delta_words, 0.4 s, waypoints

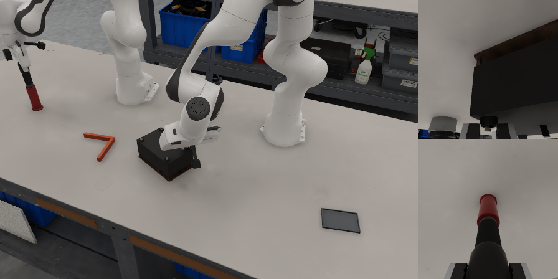R -768 727 1389, 1 100 0, 60 0 -80, 38. L -71 833 1003, -15 88 46, -96 -2 -28, 15. Camera 1697, 0 63 78, 100 -1 0

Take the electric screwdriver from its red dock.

R up 48 close 37 L right 18 up 39 near 13 tipnear 1 ccw 5 tipright 3 open 6
